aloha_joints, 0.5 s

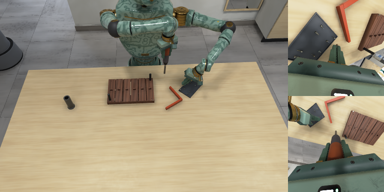R joints 128 -10 -84 72 -111 123 12, 439 119 295, 1 0 -100, 51 -86 0, 34. L joints 109 68 -113 110 -84 66 4, 465 254 55, -4 -50 -86, -12 -86 50, 2. Torso joints 207. Base. Camera 1361 -21 1190, -58 0 -82, 2 100 -1
[1.905, 1.193, -1.964, 1.925, -1.469, 1.148, 0.072, 0.01, 2.235, -0.170, -1.458, 1.260, -1.938, 2.144, 0.211, 0.31, 0.207, 0.000, 0.000, 0.000]

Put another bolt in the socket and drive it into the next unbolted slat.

[1.641, 1.238, -1.772, 1.855, -0.994, 1.065, -0.952, 0.00, 2.237, -0.170, -1.457, 1.259, -1.937, 2.145, 0.209, 0.00, 0.207, 0.000, 0.000, 0.000]
